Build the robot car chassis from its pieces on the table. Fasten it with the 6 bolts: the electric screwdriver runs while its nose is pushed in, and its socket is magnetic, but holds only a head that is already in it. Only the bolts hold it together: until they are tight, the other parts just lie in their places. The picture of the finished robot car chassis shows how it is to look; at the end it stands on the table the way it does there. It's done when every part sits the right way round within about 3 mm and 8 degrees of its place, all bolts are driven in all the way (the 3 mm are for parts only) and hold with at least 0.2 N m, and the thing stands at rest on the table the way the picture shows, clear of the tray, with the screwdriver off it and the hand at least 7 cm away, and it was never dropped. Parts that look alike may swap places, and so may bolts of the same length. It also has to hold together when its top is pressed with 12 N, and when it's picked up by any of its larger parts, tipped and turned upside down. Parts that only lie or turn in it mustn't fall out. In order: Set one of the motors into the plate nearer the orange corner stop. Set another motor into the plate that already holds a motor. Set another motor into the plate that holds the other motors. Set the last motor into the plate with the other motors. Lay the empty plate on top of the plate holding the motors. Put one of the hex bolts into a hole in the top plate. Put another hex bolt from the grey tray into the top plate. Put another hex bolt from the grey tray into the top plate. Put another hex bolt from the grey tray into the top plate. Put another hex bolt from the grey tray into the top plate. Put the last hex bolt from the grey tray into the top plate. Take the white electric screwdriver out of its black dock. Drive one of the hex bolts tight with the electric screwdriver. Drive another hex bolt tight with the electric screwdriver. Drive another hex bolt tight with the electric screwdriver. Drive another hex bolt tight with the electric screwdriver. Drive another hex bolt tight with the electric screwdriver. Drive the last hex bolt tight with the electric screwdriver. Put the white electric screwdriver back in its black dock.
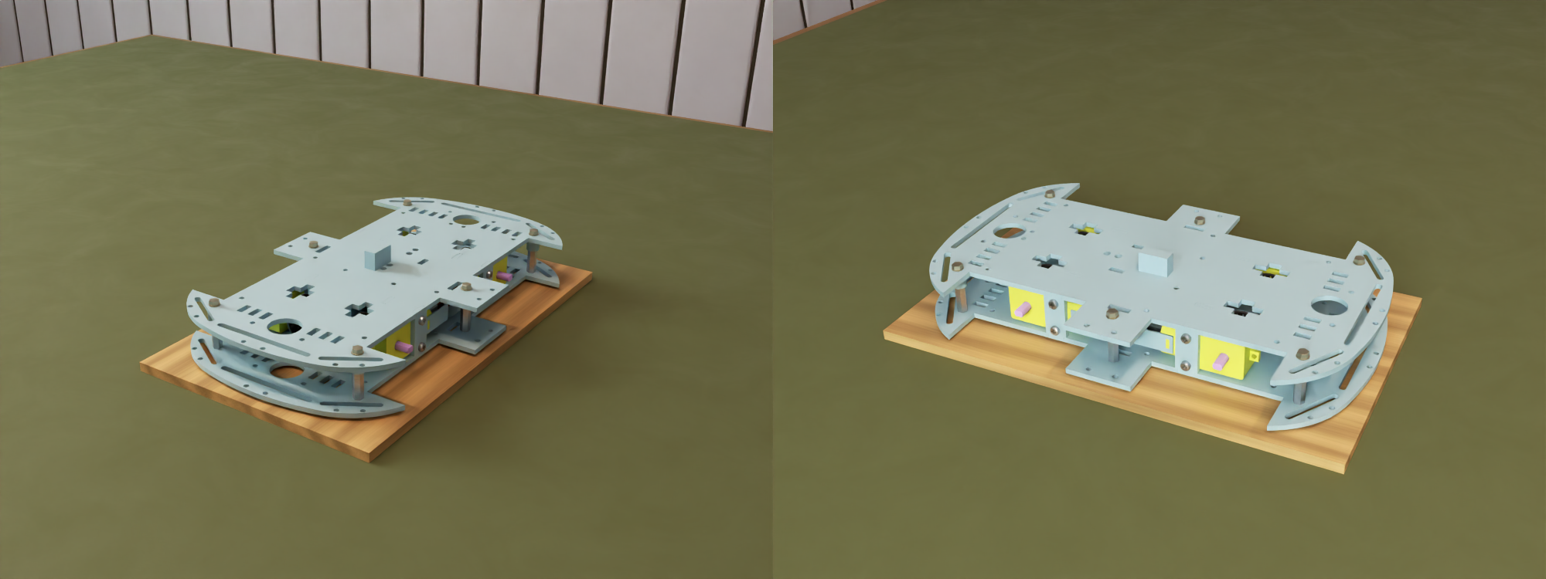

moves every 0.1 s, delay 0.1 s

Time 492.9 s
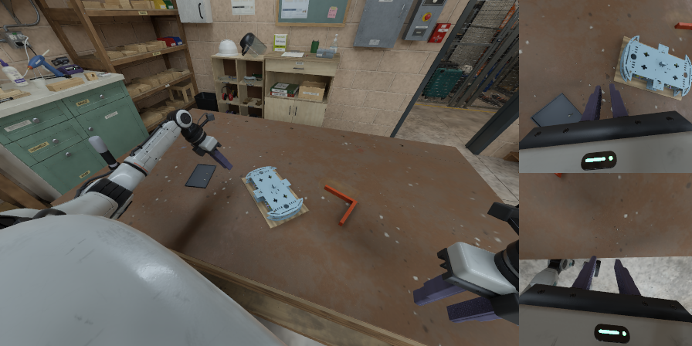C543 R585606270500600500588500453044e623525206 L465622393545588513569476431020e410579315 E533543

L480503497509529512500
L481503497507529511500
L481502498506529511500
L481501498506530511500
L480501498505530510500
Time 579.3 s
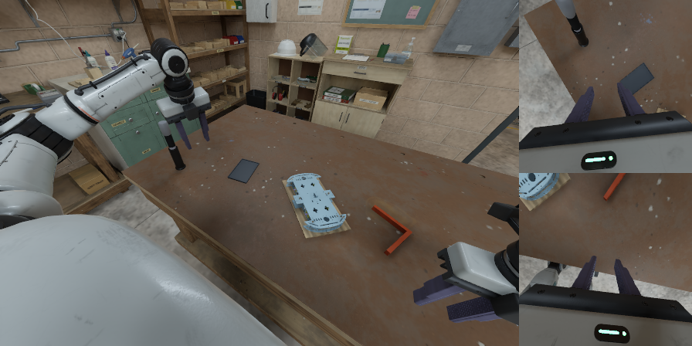C543 R585606270500600500588500453044e623526206 L441582384492596526581491557057e395541318 E533543

L462482529505509505500
L463483528505509505500
L463482528506509505500
L462481528505509505500
L461482529505509506500
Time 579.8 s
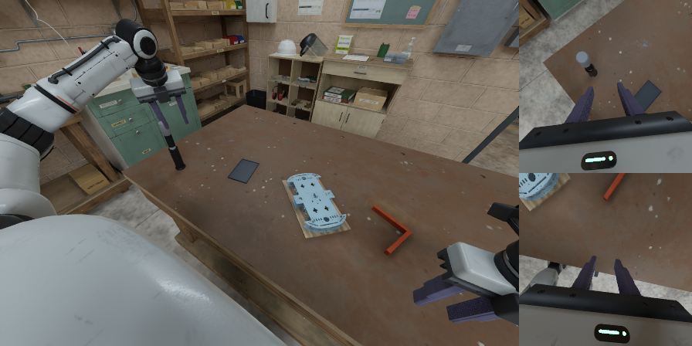C543 R585606270500600500588500453044e623526206 L420572400490593536591494541057e392539316 E533543

L464484529505509506500
L467487526505508505500
L474496521504506504500
L482507514503504504500
L490514508502502503500
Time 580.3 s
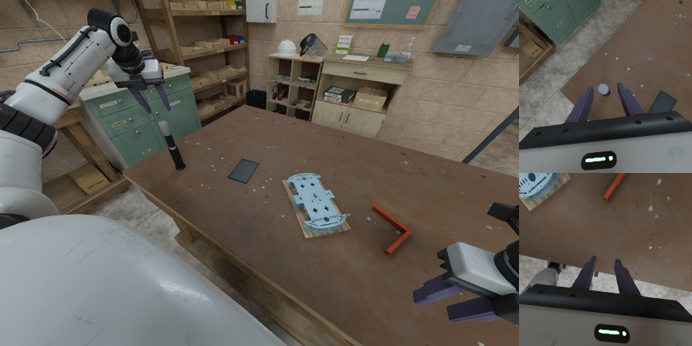C543 R585606270500600500588500453044e623526206 L403568412488589544596499528057e393538317 E533543

L495517503
L498513500
hold
hold
L501500500
